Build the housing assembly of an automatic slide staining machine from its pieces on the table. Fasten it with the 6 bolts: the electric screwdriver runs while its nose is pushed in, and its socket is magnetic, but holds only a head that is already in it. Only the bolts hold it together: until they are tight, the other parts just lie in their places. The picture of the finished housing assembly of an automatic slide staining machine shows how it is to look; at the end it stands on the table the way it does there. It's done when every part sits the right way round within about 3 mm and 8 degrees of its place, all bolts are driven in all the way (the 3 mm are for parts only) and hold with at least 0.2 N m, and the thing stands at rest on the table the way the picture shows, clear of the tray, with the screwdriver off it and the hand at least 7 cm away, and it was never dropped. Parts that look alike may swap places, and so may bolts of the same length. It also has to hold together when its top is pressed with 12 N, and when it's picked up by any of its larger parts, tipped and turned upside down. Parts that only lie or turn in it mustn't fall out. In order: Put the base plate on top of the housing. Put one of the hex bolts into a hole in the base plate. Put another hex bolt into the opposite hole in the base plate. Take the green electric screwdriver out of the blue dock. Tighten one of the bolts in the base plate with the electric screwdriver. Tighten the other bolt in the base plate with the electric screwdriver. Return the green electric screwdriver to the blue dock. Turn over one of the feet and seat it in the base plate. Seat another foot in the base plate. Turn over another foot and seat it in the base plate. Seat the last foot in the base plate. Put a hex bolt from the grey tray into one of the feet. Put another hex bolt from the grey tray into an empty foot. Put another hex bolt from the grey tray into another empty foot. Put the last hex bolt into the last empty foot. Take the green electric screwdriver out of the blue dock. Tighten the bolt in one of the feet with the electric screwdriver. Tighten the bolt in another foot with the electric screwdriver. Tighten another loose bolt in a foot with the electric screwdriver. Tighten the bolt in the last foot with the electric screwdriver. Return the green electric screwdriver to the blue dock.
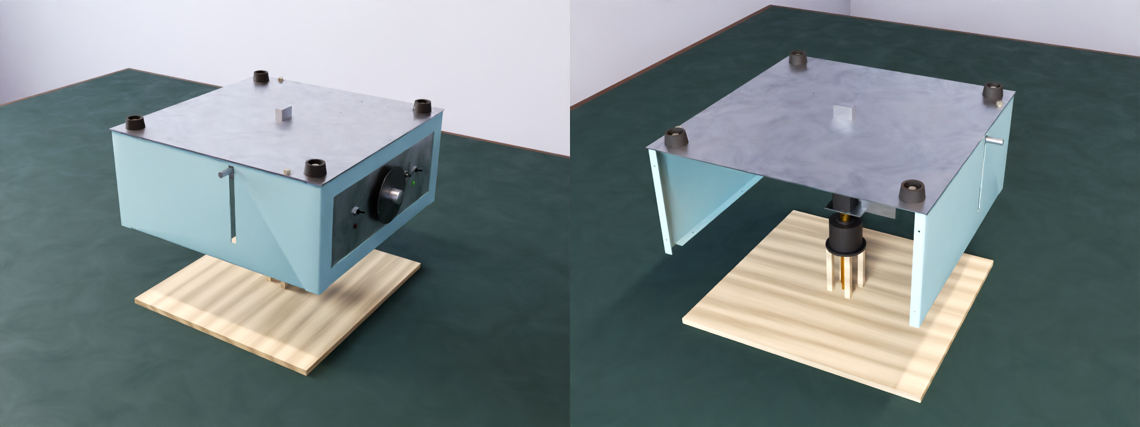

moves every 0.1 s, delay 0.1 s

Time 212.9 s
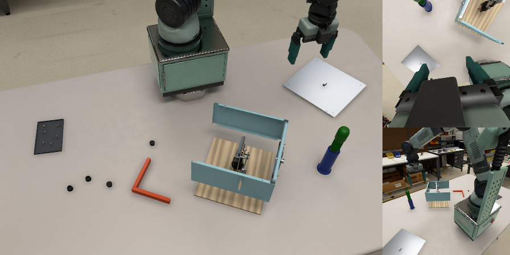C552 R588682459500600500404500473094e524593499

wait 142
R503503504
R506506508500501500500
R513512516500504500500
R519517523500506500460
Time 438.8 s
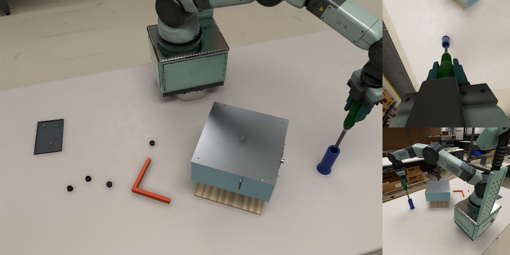C552 R618700420499600500461500592034e558631474

R498507499
R498511500
R499515500
R500521499
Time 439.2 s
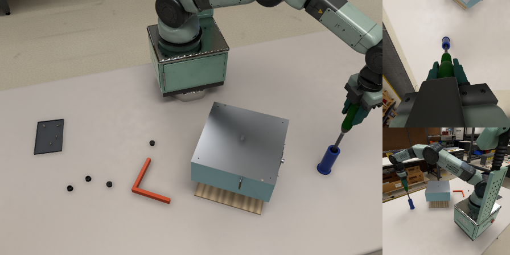C552 R617704420499600499461500592034e558631474

R500527500
R500532500
R500533501
R500532500
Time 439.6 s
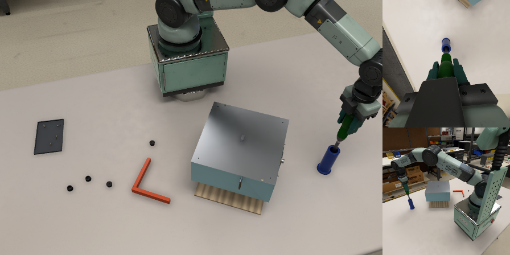C552 R617715420499600499461500592034e559634473

R500526500
R499520500
R499514500
R500510500
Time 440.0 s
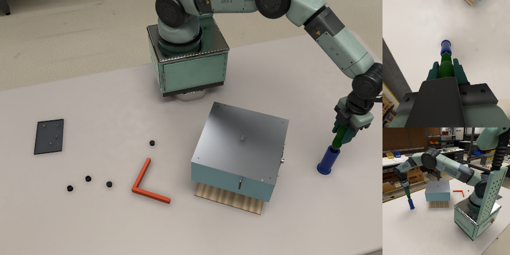C552 R617726420499600499461500592034e561638472

R500509500
R500507500
R501504500
R501502500
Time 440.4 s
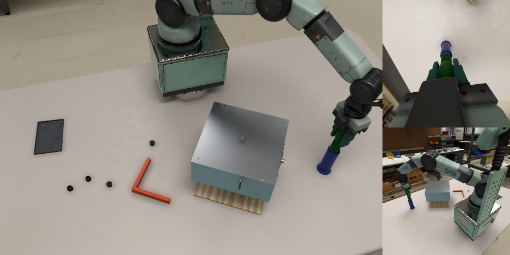C552 R617729420499600500461500592034e562640472

hold
hold
R499500500500500500522
hold
hold
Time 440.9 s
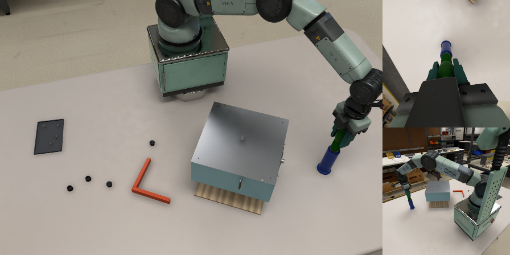C552 R617730420499600499461500592034e562641471

R500500500
hold
hold
hold
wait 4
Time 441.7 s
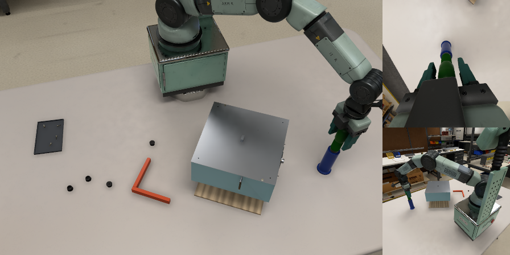C552 R617730420499600500461500592056e562641471

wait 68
R500496500
R500491500
R500481500
R498472500
R493465501
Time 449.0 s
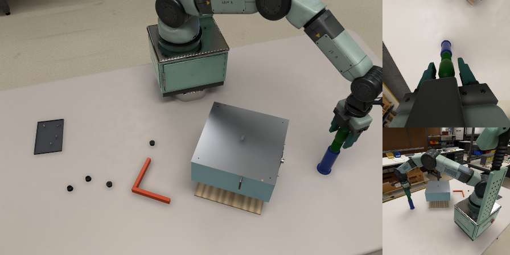C552 R617726420499600499461500592056e561639472

R486462502
R474467504500501500500
R463475506500502500476
R453485508501503500500
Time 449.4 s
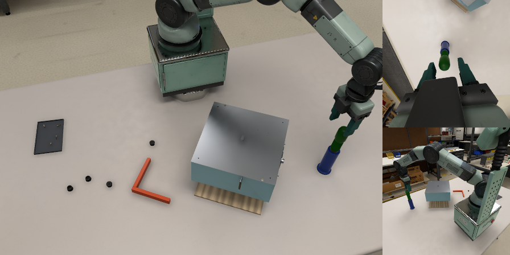C552 R612712421499600499461500592056e556628475

R447491508501503500500
R444496507500504500500
R445499508500504500500
R445501509500504501500
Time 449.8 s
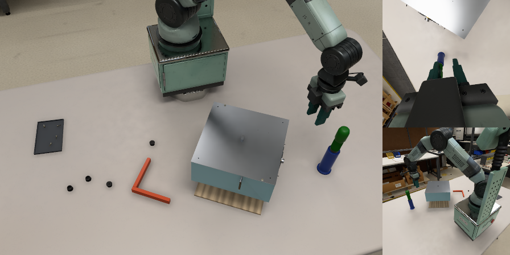C552 R591708424500600500465500594032e544612480

R445502509500503501500
R444503510500504500500
R444504510501504500500
R445504510501504500500
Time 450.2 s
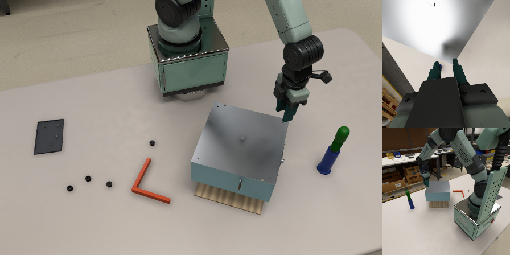C552 R568708428500600499470501596032e532602484

R446503509500504501500
R446504509500505501500
R445505509500505500500
R444505509500504500500
